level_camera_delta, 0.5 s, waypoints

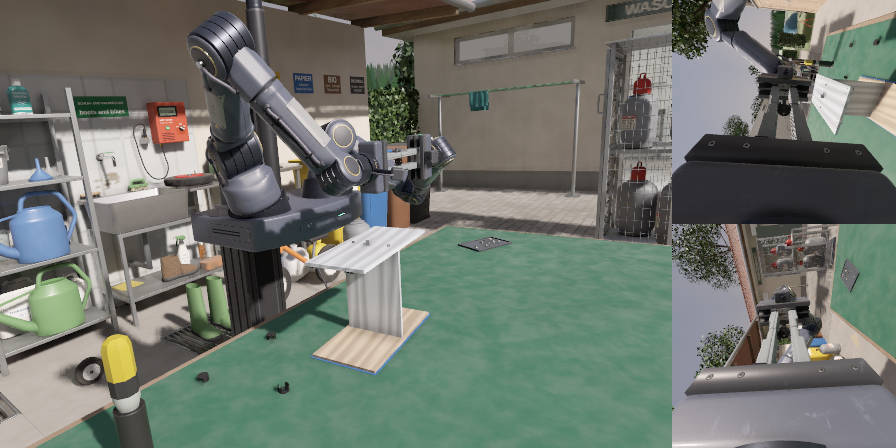R 133 100 1035, 61 0 80, -1 100 0, 19. L 149 100 1054, -61 0 -80, 0 100 0, 19. Base. Camera 436, -2 23 97, 100 7 0

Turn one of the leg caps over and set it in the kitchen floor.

R498500498500500500481 L501501502500500500513
